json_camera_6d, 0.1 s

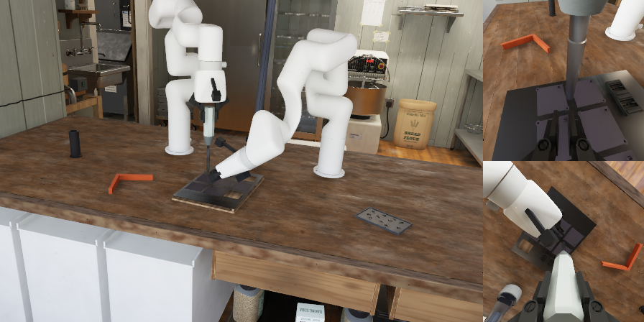R -108 -154 1352, -5 94 35, -96 6 -29, 34. L -85 50 1394, -70 39 60, 54 -26 80, 12. Camera 604, 5 -94 -35
{"right": {"position": [-0.108, -0.154, 1.352], "rotation": [0.293, 0.345, -0.892, -0.955, 0.061, -0.290], "gripper": 0.034}, "left": {"position": [-0.085, 0.050, 1.394], "rotation": [-0.468, -0.883, 0.026, 0.542, -0.263, 0.798], "gripper": 0.012}}

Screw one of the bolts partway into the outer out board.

{"right": {"position": [-0.108, -0.151, 1.353], "rotation": [0.293, 0.345, -0.892, -0.955, 0.062, -0.290], "gripper": 0.000}, "left": {"position": [-0.099, 0.065, 1.368], "rotation": [-0.445, -0.895, -0.002, 0.542, -0.271, 0.795], "gripper": 0.013}}
